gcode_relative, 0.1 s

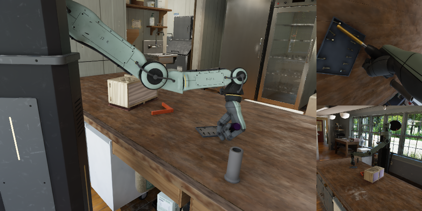R 147 -586 21, -19 68 -71, -29 -73 -62, 0, tips 44 76 123, 27 48 79, 7 48 79, -13 44 72. Base. Camera -622 -312 425, 95 -3 -32, -3 -100 2

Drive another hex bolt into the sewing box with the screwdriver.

G91 G1 X-1.3 Y0.2 Z1.0
